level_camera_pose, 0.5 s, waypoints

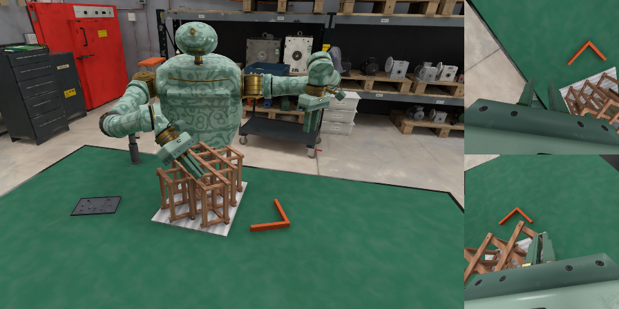R -92 416 664, 65 71 -28, -40 0 -92, 6. L 282 354 883, 0 100 0, -82 0 -57, 26. Base. Camera 628, 1 47 88, 100 -2 0
R477604416565571472460500408006 L570589471500600500418500443026 B500500500

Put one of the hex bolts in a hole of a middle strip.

R478606416565571472460500408000 L571588471500600500418500443026
